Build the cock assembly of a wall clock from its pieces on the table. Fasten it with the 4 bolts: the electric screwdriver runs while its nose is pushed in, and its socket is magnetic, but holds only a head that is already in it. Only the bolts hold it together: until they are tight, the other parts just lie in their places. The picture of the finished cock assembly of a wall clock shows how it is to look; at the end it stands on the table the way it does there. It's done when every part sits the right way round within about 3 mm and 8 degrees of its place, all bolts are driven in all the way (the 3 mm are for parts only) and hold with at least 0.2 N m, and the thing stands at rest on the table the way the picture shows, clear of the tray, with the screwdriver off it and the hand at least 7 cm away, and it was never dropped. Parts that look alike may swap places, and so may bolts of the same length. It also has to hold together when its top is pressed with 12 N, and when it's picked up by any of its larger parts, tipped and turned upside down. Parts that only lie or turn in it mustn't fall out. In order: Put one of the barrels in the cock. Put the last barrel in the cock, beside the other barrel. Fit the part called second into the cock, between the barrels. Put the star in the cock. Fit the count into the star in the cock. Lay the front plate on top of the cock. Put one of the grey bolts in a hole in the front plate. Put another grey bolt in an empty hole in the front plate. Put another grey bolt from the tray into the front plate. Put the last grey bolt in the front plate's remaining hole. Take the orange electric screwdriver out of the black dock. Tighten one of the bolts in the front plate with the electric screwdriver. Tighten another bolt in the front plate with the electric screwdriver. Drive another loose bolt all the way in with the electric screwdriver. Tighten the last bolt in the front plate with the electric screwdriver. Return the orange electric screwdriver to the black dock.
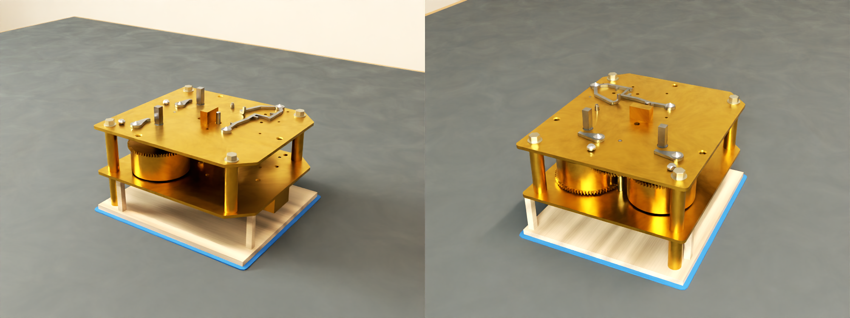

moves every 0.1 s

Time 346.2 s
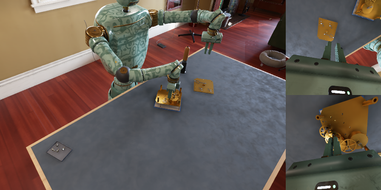C542 R543696459495600497524504597004e476643449 L604642506498600498403499525014e596608573

R499497501500500499500
hold
R499499500
R499501500
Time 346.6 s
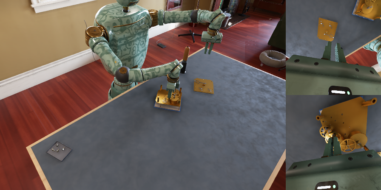C542 R542695459496600497524504597004e475643449 L604642506498600498403499525014e596608573

hold
R499501500
R499501499
R500501500
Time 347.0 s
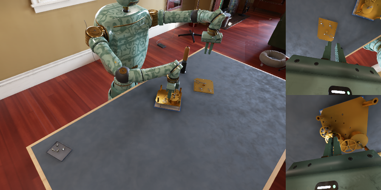C542 R542696458496600497524503597004e475643449 L604642506498600498403499525014e596608573

hold
R500501501
hold
R499501501
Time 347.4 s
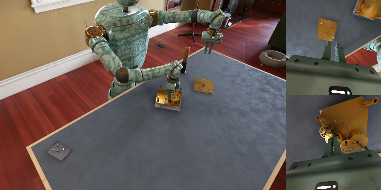C542 R542696459496600497524503597004e475643449 L604642506498600498403499525014e596608573

R499501500
hold
hold
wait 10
R500500500
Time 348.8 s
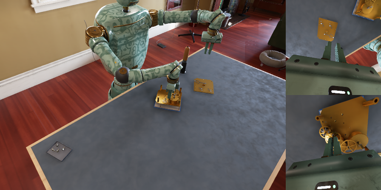C542 R542697459496600498524503597004e475644449 L604642506498600498403499525014e596608573

hold
hold
hold
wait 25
R499500500500496500500
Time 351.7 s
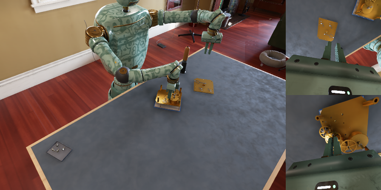C542 R542697459496600497524503597004e475644449 L604642506498600498403499525014e596608573

R499501500500492500500
R499501500501493499500
R499501499502497498500
R499501499502499497500
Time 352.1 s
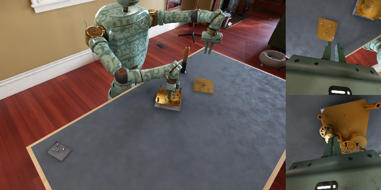C542 R542697458498600499516501599004e474645448 L604642506498600498403499525014e596608573

R499501500502500497514
R499501500501500498510
hold
hold
hold
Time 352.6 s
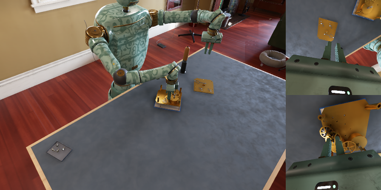C542 R542697458501600501516499599014e472646447 L604642506498600498403499525014e596608573

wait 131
R500498500 L500500501
R499490501 L506504506
R499479501e500492496 L513508513
R498471500 L522514520
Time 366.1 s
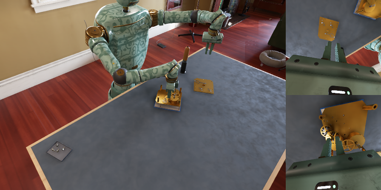C542 R542693458501600500516499599014e472644447 L607643508498600498403499525014e596609575

R495469497 L528520524
R486475491500500500500 L532522527
R476483484 L534521529500501500500
R465488477 L534520530
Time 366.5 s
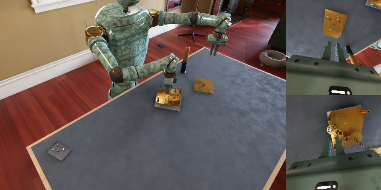C542 R537683455502600500516500599014e467638441 L621652519498600498403498526014e597616583

R456490473 L533521530
R453492473e455497481 L533521529
R454494474 L533520529500501499500
R455497474 L533520528
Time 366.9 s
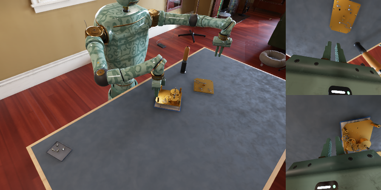C542 R518679444502600500516500599014e448636433 L635661531498600498404498526014e597621589

R454500473 L533522528
R454501472500500502500 L532522526
R455500472e457500497 L529521523
R455501471 L523516518
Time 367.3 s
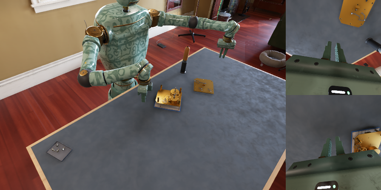C542 R499679432501600500516500599014e429635430 L649671542497600498404498527014e597625590

R456504471 L516511512
R457505472 L508504506500501499500
R460506476
R469505482 L500499500
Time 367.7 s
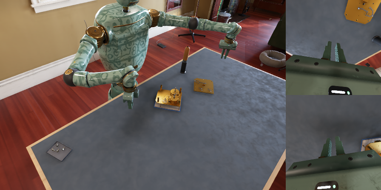C542 R481681421501600501516499599014e411635432 L653674545498600498404499528014e597626589

R480503488
R490500494
hold
hold
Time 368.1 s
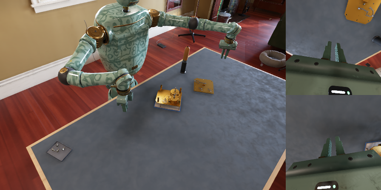C542 R476681418500600501516499599014e406634433 L653674545498600498404499528014e597626589

hold
R500500500
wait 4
B500494500
B500483500
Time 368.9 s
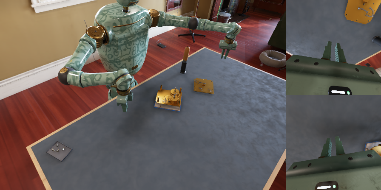C542 R475681418500600500516500599014e406634433 L653674545498600498404499528014e596626588

R498500499501500500500 B500470500
B500458501
B500449501
B500445501
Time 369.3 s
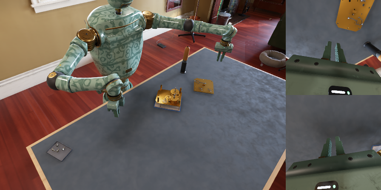C542 R463681406500600501516499599014e394634421 L641674534498600498404499527014e584626577

B500444500
B500446500
B500451501
B500460501
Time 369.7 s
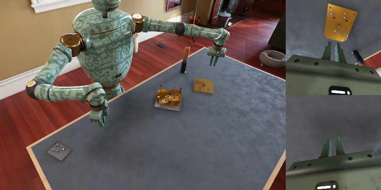C542 R446682391500600501516499599014e378634406 L624674519498600498404499527014e567626562

B500472500
B500486500
hold
hold
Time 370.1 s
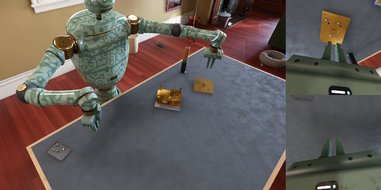C542 R441682386500600501516499599014e372634401 L618674514498600498404499527014e561626557

hold
hold
hold
hold
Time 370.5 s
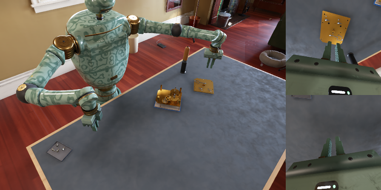C542 R441681386500600501516499599014e372634401 L618674514498600498404499527014e561626557

hold
hold
hold
hold
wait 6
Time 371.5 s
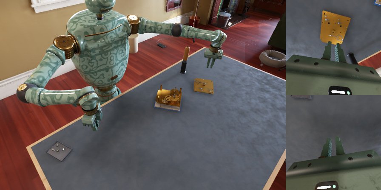C542 R441681386500600501516499599014e372634401 L618674514498600498404499527014e562626558

L500499500500500500505
L499506500
L498517500500500500507
L499532499
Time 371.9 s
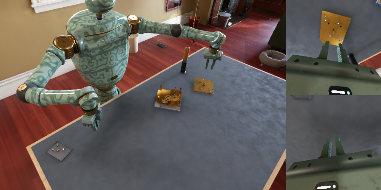C542 R441681386500600501516499599014e372634401 L618677514498600498404499527026e561628558

L501544498500500500508
L502550497
L502550496
L501540497
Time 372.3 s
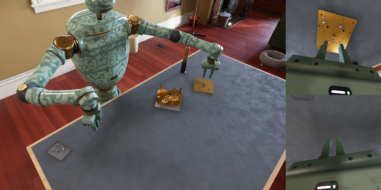C542 R441681386500600501516499599014e372634401 L619697513497600498404498527034e560636552

L500527499
L500514500500500499500
L500505500500500499505
hold
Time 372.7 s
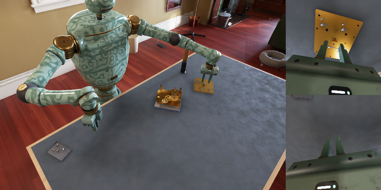C542 R441681386500600501516499599014e372634401 L619705513498600498404499527035e559639550

hold
L500499501500500500497
hold
hold
